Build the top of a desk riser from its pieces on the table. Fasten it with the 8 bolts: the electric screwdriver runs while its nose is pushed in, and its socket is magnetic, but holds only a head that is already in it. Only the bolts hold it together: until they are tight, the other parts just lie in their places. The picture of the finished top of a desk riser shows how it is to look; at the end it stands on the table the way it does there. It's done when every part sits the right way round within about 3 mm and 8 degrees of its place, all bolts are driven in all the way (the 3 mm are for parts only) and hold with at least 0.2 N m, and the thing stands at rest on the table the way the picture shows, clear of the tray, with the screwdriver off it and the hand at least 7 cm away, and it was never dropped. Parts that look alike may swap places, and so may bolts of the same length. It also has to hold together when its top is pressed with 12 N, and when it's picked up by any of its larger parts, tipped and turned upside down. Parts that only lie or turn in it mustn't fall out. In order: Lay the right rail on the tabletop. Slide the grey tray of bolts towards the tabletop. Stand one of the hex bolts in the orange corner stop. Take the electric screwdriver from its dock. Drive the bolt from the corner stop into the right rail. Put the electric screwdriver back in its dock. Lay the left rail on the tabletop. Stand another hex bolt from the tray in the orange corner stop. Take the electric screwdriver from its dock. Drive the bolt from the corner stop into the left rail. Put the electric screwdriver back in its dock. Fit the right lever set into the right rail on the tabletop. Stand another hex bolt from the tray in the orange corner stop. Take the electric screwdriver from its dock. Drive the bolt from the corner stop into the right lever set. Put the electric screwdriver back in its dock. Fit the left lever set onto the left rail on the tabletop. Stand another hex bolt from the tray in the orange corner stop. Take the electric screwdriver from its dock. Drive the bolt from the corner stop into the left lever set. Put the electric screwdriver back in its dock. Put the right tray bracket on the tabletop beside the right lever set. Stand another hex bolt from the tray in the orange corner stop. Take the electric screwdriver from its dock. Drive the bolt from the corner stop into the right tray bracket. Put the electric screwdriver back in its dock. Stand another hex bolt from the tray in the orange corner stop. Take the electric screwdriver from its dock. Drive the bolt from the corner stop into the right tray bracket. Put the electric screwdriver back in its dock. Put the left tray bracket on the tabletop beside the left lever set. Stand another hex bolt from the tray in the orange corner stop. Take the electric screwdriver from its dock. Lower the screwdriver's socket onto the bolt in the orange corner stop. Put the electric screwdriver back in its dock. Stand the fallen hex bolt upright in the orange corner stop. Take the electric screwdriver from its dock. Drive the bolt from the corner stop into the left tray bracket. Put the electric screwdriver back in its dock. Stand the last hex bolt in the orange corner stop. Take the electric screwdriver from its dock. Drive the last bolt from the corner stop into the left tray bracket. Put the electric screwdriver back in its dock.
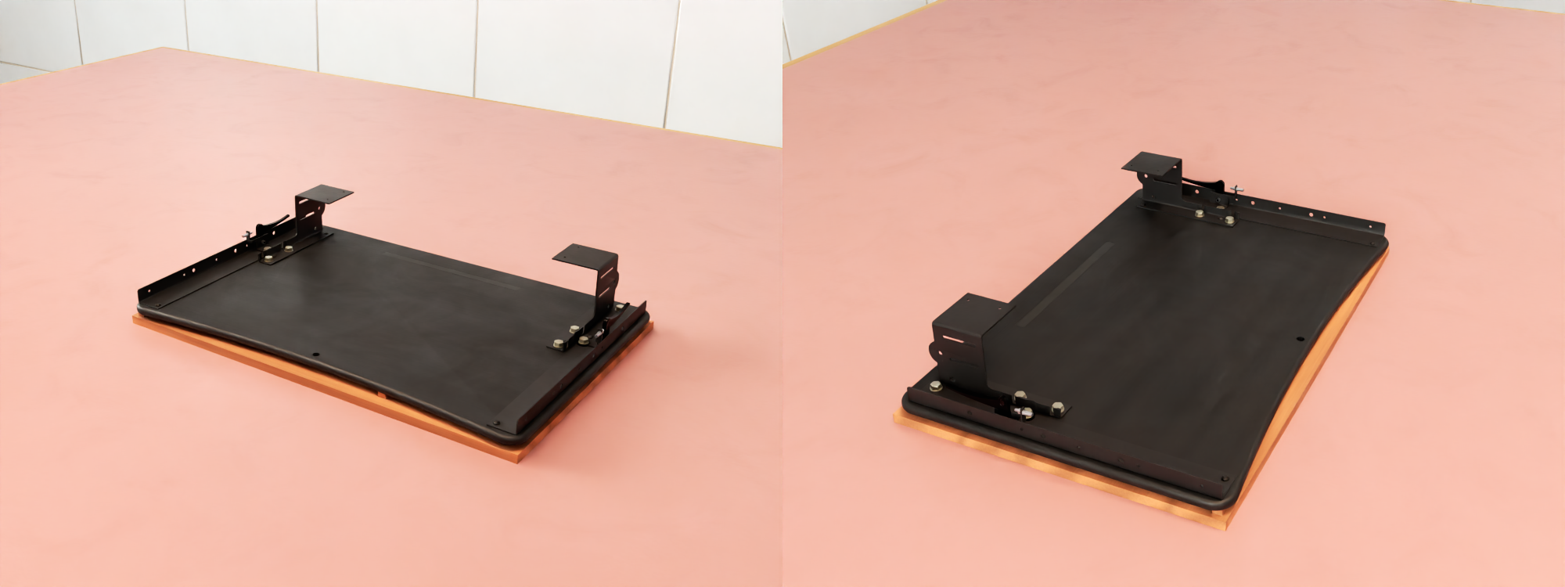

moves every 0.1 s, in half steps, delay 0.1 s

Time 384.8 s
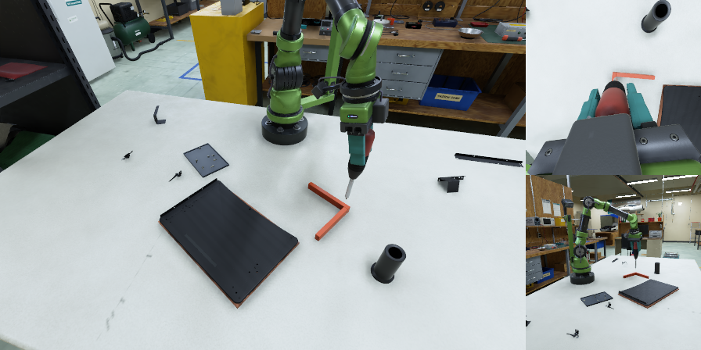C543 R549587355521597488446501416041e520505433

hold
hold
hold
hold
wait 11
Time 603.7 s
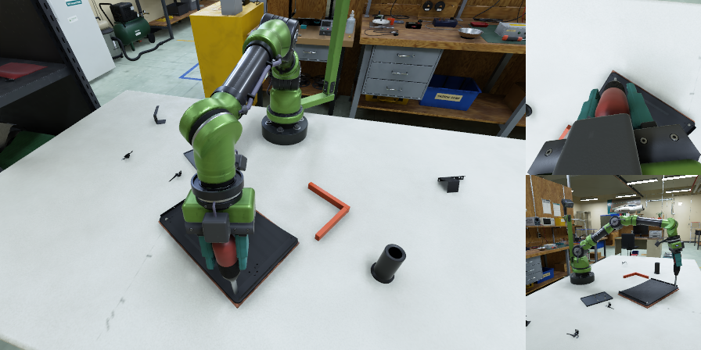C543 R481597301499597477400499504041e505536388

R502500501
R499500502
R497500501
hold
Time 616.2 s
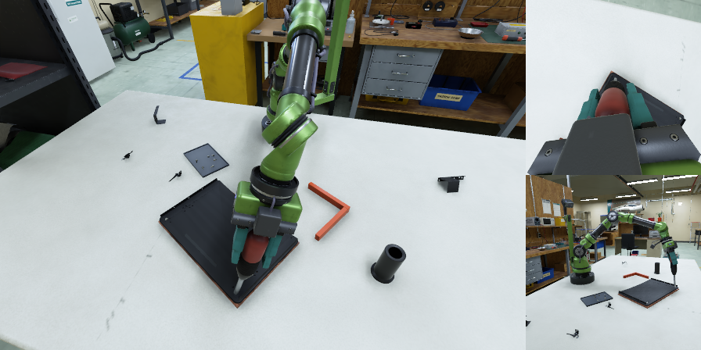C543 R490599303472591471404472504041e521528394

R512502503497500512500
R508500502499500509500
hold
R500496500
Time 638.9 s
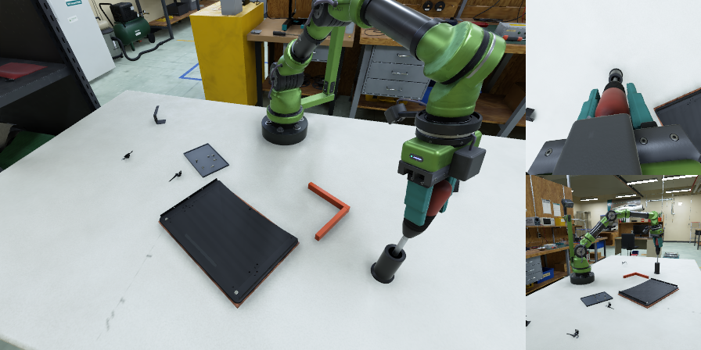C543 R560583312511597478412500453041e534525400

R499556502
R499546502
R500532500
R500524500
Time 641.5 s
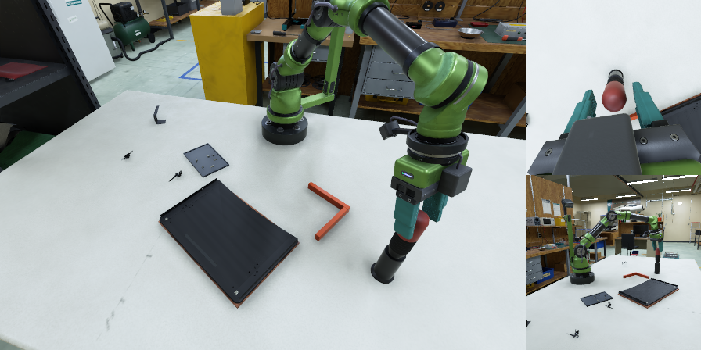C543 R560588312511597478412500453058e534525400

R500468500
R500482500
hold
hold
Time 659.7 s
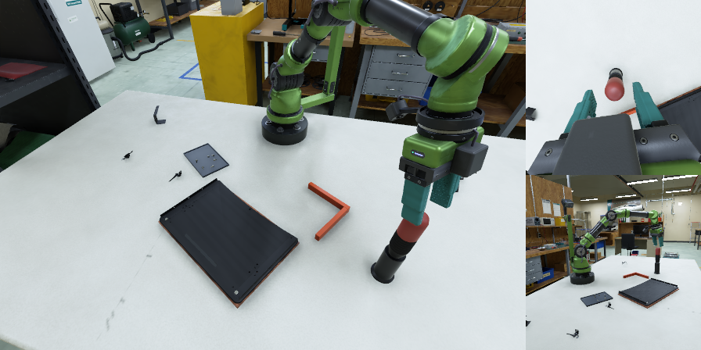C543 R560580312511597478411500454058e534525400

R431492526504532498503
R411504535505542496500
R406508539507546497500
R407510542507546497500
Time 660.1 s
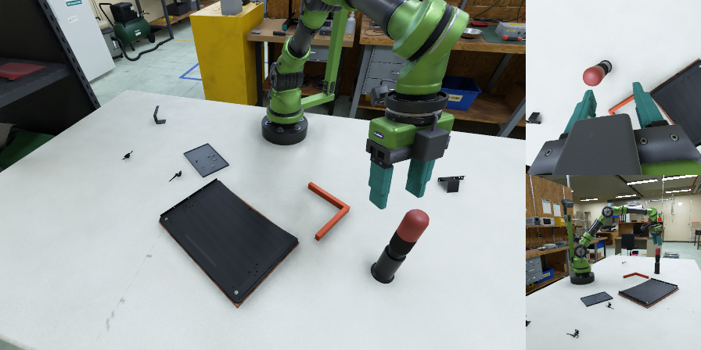C543 R546577317508597479403503475058e529519406

R408512540507546497494
R411516542507546497500
R409520545507544497493
R411520546507544497500
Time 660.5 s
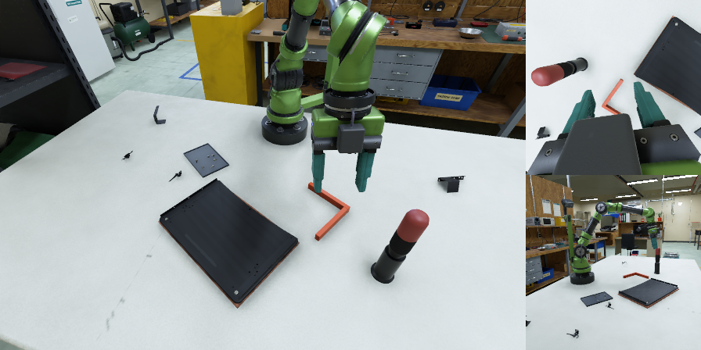C543 R526580326503598481401506511061e524513414

R415520544505546496500
R416522545505546496500
R416526550507544497500
R417528552505544499500
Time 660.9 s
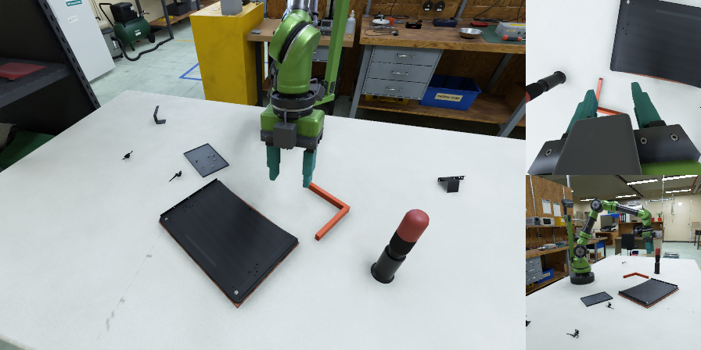C543 R507584336501599484411508544054e520510420

R418528553504544498500
R418526553505546496503
R418526553505546496497
R421528553504544498500
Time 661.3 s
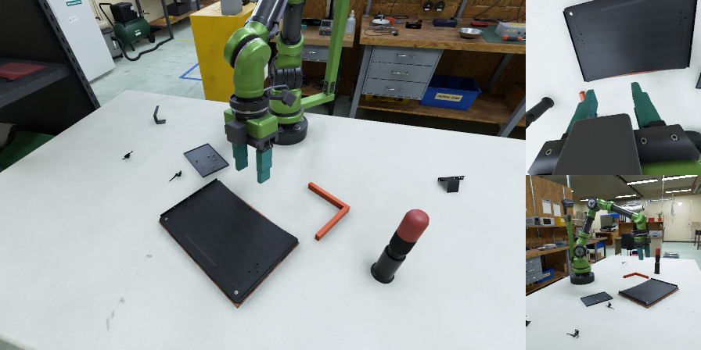C543 R488590348498599488431508572054e516508424

R423528554504544498500
R423530554504544498500
R423530554504546498500
R426532556505546496500
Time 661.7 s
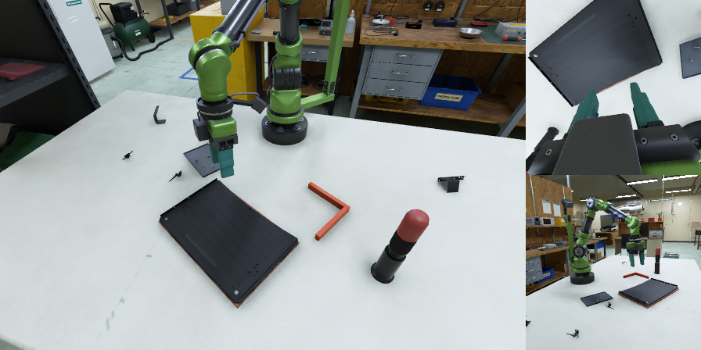C543 R471597360497600491460507591051e513508424

R428536557505544496500
R431540556504544498503
R432544557504544498500
R431546559504544498500
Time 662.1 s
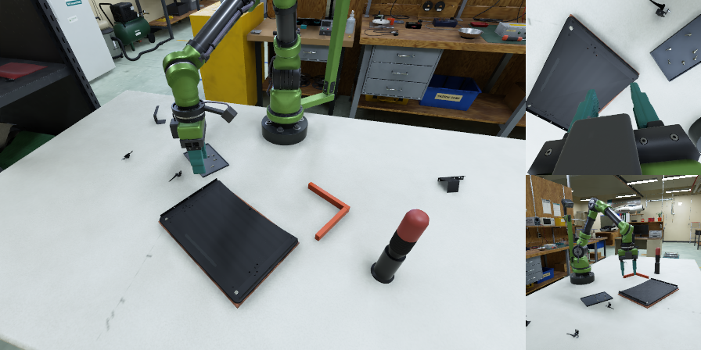C543 R455605372498600495494504600051e508510419

R433548560504544498500
R437546558503544499496
R442544554501542498500
R450544547501534498500
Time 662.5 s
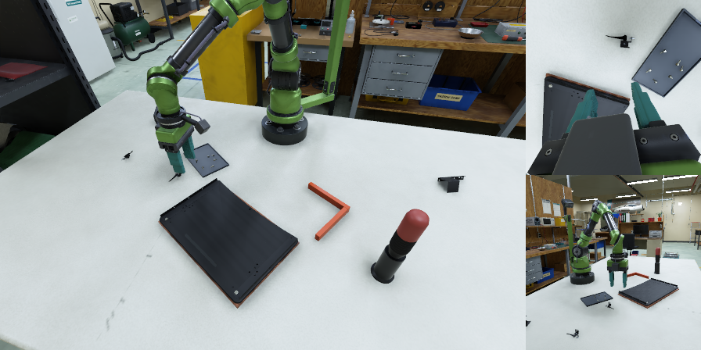C543 R440615385499600499528502596054e501515412

R461542537503526499506
R475538522503516499500
R489534510
R498524503500502500500
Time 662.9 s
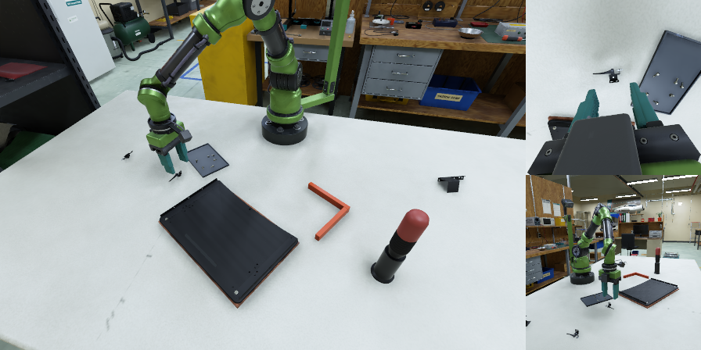C543 R431625393501600500547500588050e492521407

R500510500
hold
hold
hold
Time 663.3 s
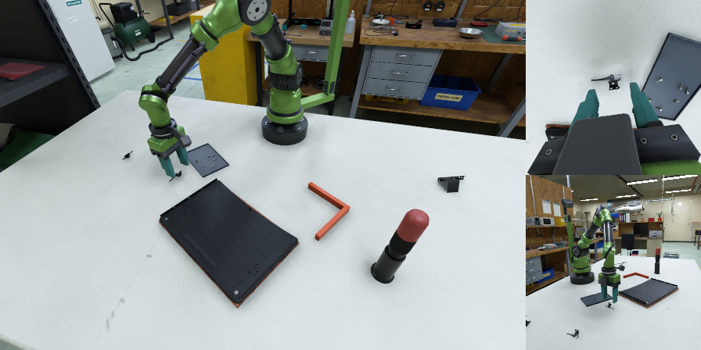C543 R431628394501600500548500588050e491523406

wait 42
R500500500500500500497
R500504500500500500496
R501510503500498500508
R501514503
R499516502500500500497
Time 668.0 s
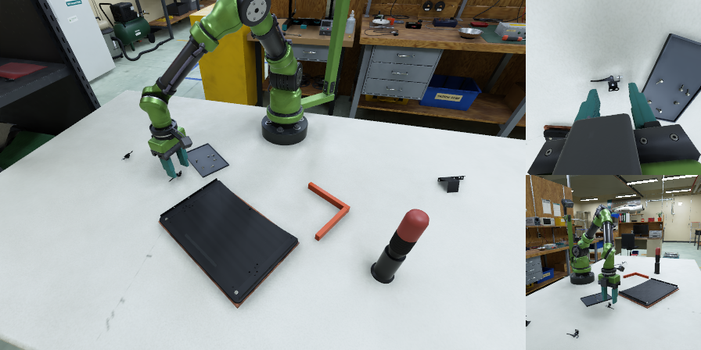C543 R431629394501600500547500588046e491523406

R500516500
R500514500
R500510500499500502497
hold
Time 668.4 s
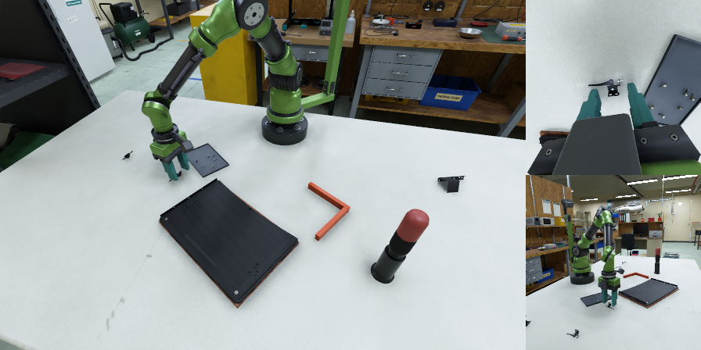C543 R431632394500600500548500588041e489524405

R500500500500500500497
hold
R500500500500500500497
hold
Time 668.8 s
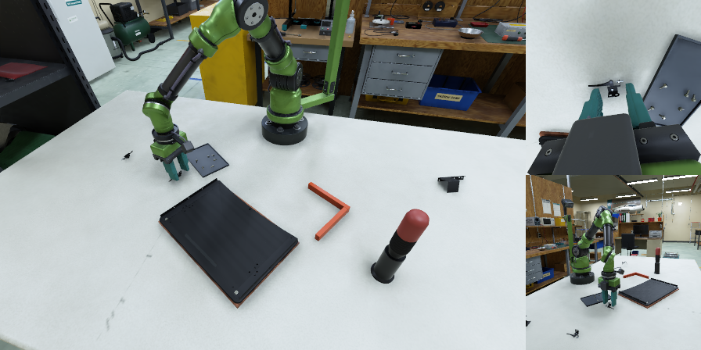C543 R431633394500600500548500588035e489524405

R500500500500500500497
hold
R500500500500500500497
hold
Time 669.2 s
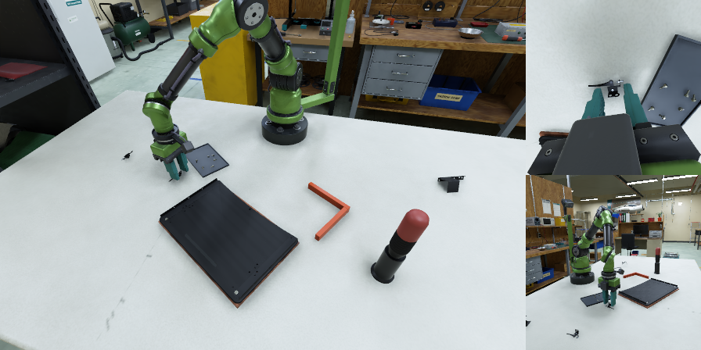C543 R431633394500600500548500588029e489524405

R500500500500500500497
hold
R500500500500500500497
hold
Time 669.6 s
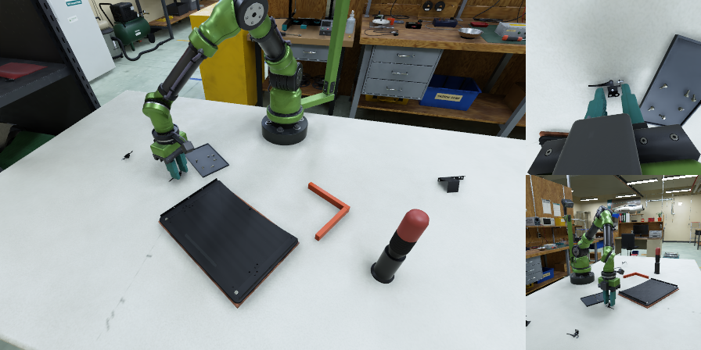C543 R431633394500600500548500588023e489524405

R500500500500500500497
hold
R500500500500500500497
hold
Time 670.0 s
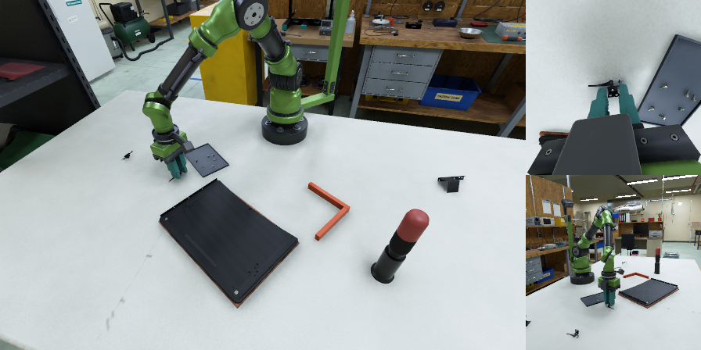C543 R431633394500600500548500588017e489524405

R500500500500500500497
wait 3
R500490500
R500476500
R500468500
R500470500
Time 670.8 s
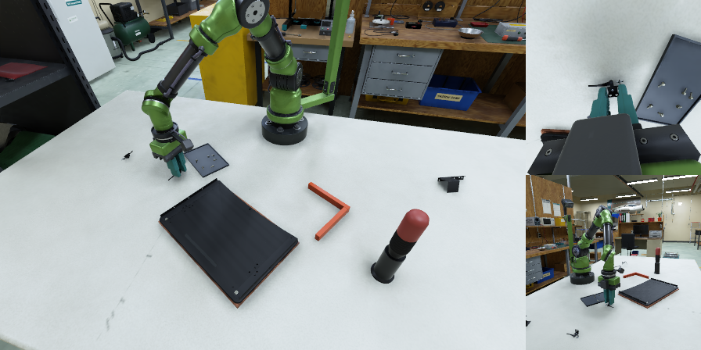C543 R431630394500600500548500588017e490523406

R500480500
R500492500
hold
hold
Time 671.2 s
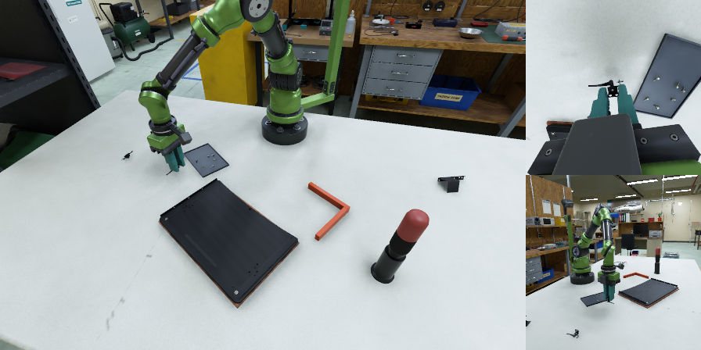C543 R431626394500600500548500588017e492521407

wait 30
R509492494500496500500
R523480486500492500500
R544474473500484500500
R566474461501476498500
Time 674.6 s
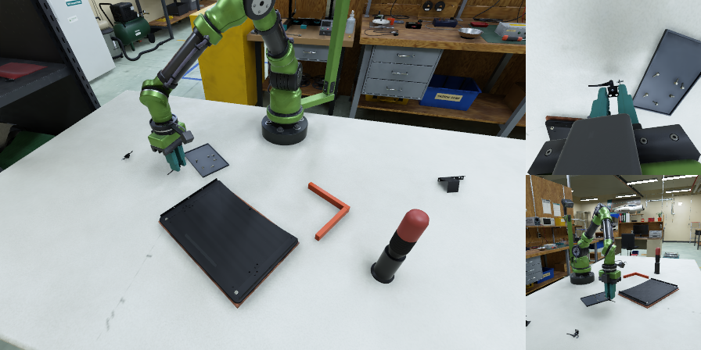C543 R433624393500600500545500589017e494520408

R579476454501472498500
R584480455500470500500
R588482455500470500500
R588484455499470497500
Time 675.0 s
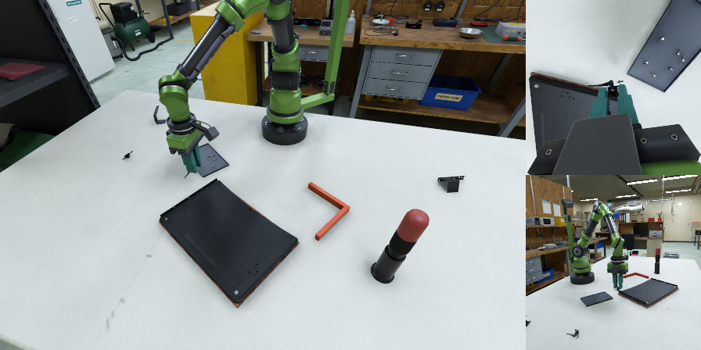C543 R450618383500600500526500597017e505514413

R589488458499470497500
R590492459500470500500
R593494458500470500500
R593492458501470498500
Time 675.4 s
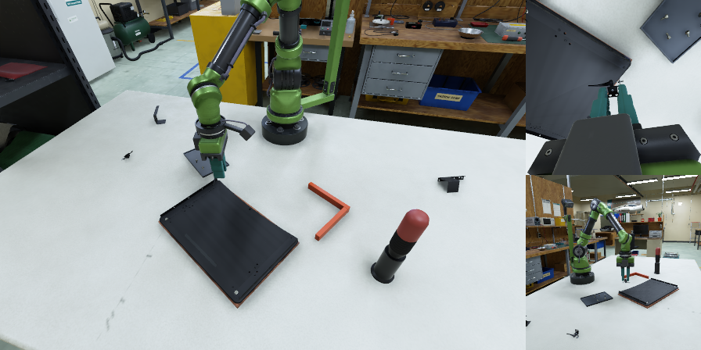C543 R469615374500600500503500600017e513511418

R592494460501470498500
R591498462501470498500
R592502465500470500500
R596506465498470499500
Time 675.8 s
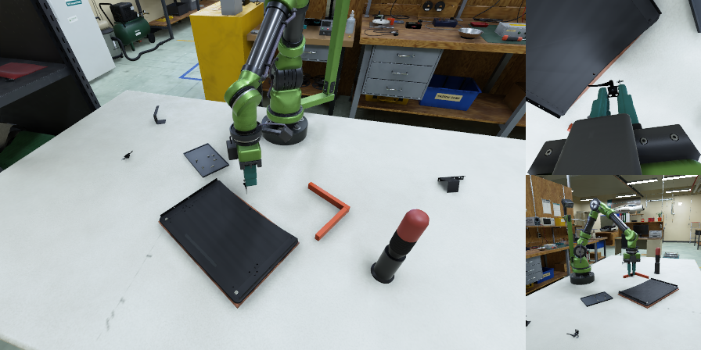C543 R490614365501600501479499598017e519510419

R598508466499470497500
R599508469501470498500
R595510471500470500500
R594514473500470500500
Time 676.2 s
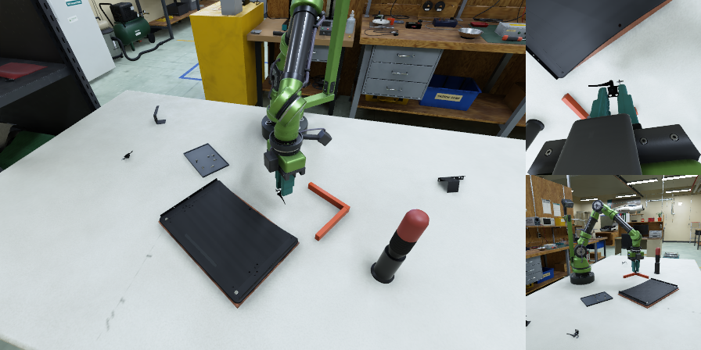C543 R512616358501600501457499590017e526511418

R593516474498470499500
R593514477498472499500
R584516481501474498500
R568520485501478498500
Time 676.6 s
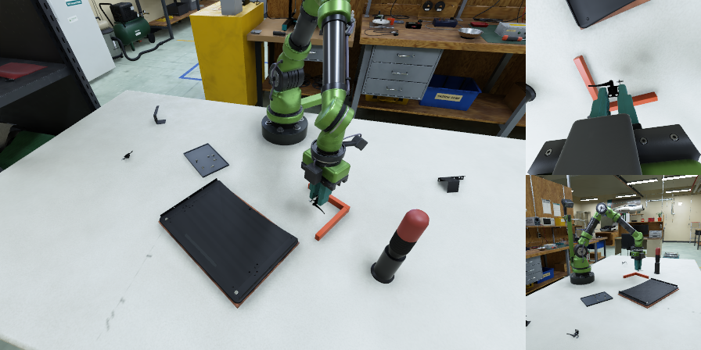C543 R532619352501600501438500579017e533515414

R546522490500486500500
R524526496
R507522497498498499500
R500510500
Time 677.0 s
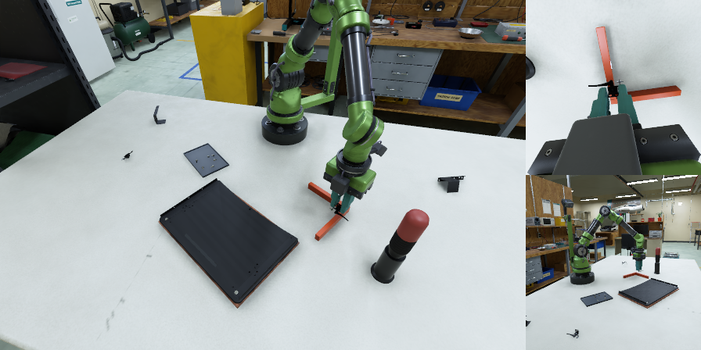C543 R543624350500600502430499571017e537518410

hold
hold
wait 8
R500502500
R500510500500502500500
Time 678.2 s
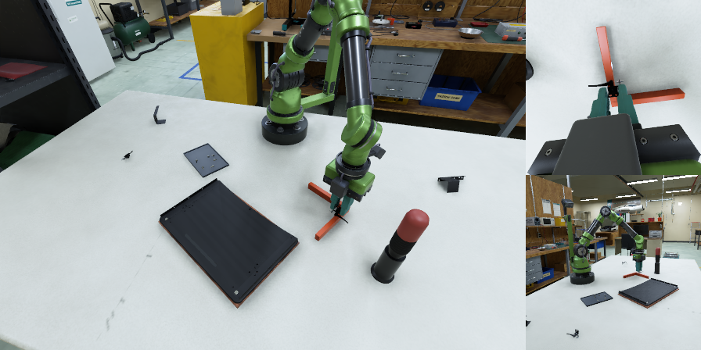C543 R543625350501600501429500571017e537519410

R499514502
R499510502
R500506500
hold
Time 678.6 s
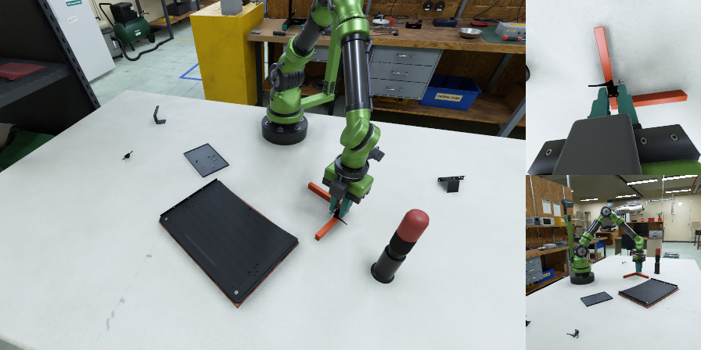C543 R543627350501600501430500571017e538519409

hold
R500500500502500501500
hold
hold
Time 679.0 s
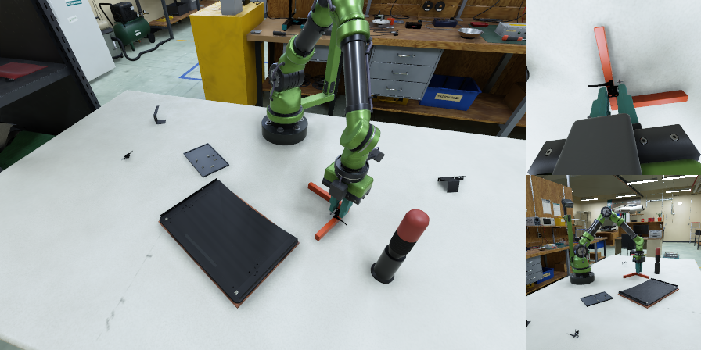C543 R543628350501600502430499571017e538520409

hold
R500502500500500500512
hold
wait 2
R500500500
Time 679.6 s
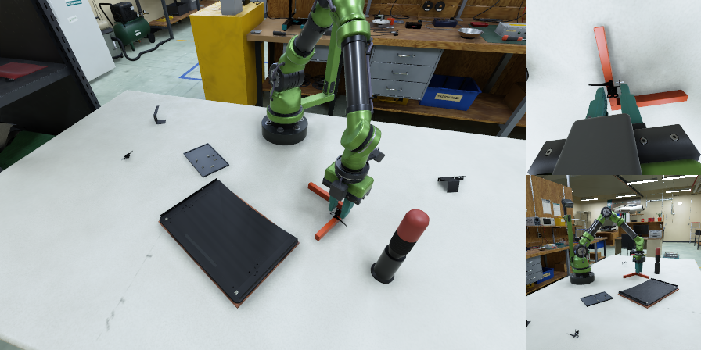C543 R543628350501600502430499571029e538520408

hold
R500498500500500500508
R500494500
R500488500500500500506
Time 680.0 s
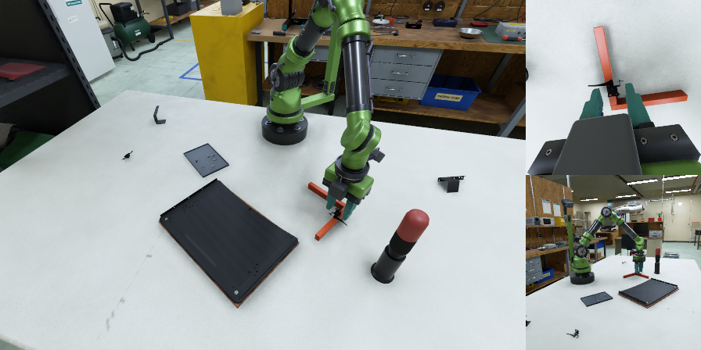C543 R543628350501600502430499571037e538520408

R500486500
R500486500
hold
hold
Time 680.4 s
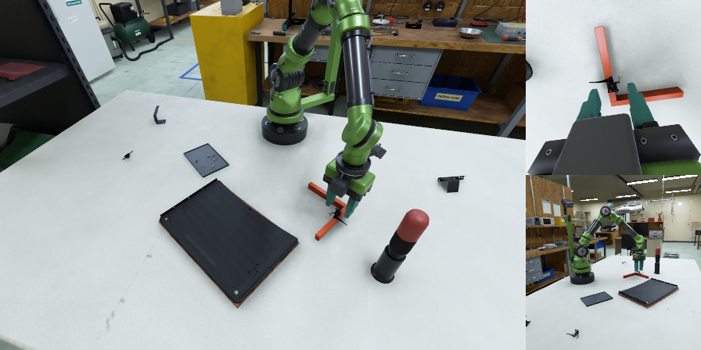C543 R543625350501600502430499571043e537519410

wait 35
R500498500500500500505
R499486497503500495500
R499470495511500490512
R499474495524502480500
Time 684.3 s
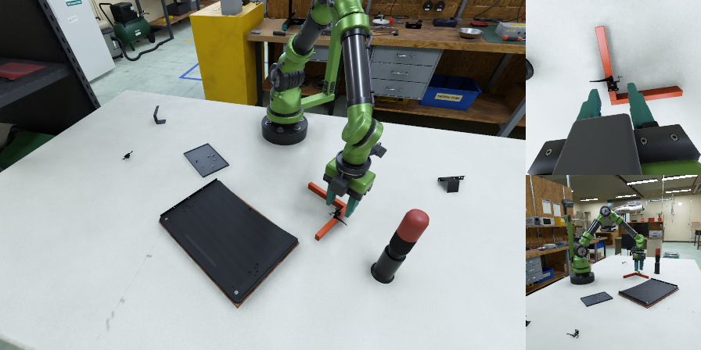C543 R543623350502600503430499571044e537518410

R497488493537502466511
R495496490543502460500
R493498489546502460510
R495500490546502460500
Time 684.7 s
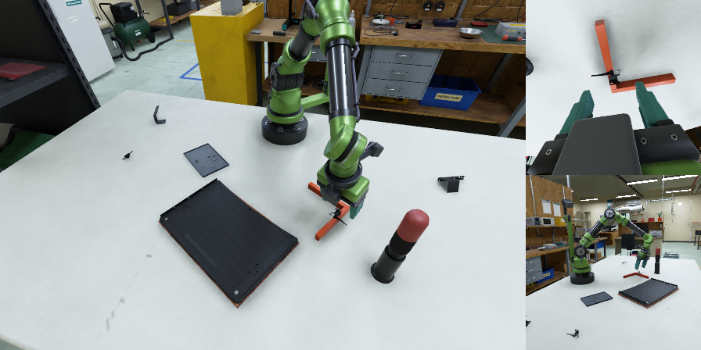C543 R542620348524593527431497572066e529525399

R496500488546502460505
R497502489546502460500
R496504491544504459500
R497510493542504462500
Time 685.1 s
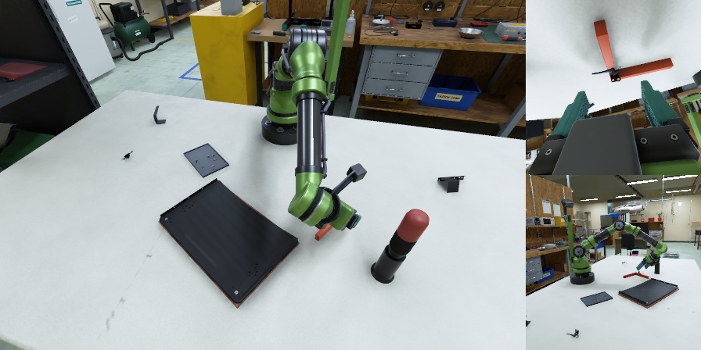C543 R541619346549568555430493571081e517544383

R499516497537502466500
R503522502522502479500
R507524504510502492500
R507514504504500498500
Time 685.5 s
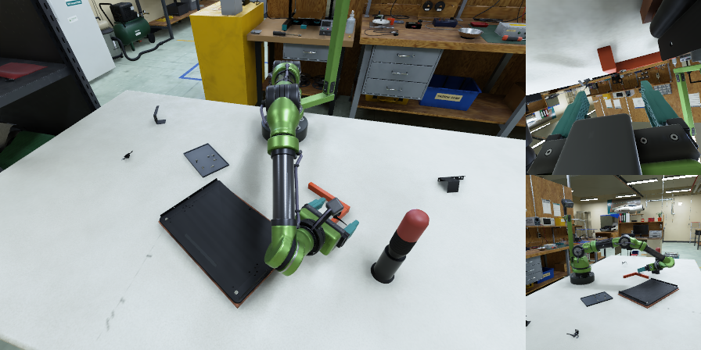C543 R541623345563538567430492571081e508566376

R503506502
hold
hold
hold
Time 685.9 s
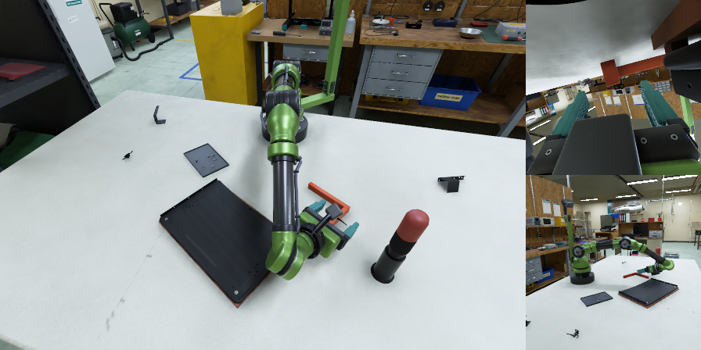C543 R541625345563537568429492570081e508568375

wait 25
R502500501500500500494
R502508504
R506516506500502500500
R505518508
R505516508499502502494
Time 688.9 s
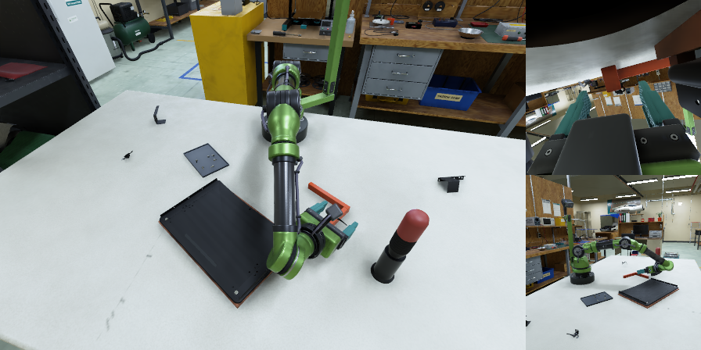C543 R542627346564537568430492571075e508568375

R503512502
R502504501500500500494
hold
R500500500500500500494
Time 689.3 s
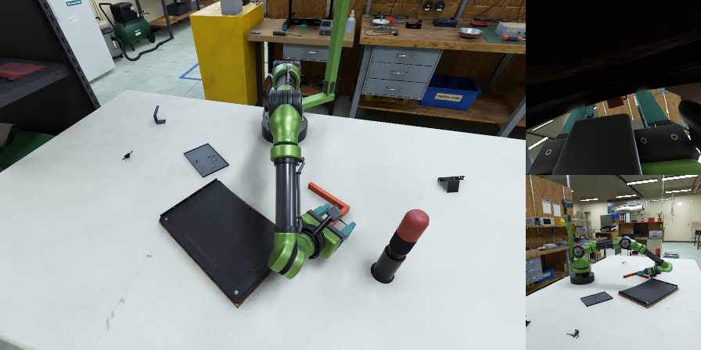C543 R543629347564537567430492571063e509568375

hold
R500500500500500500494
hold
R500500500500500500494
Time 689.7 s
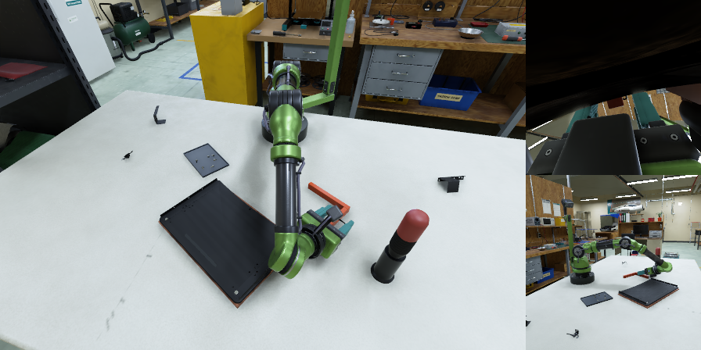C543 R543629347564537567430492571053e509568375

hold
R498498499500500500494
R500486500
R500472500
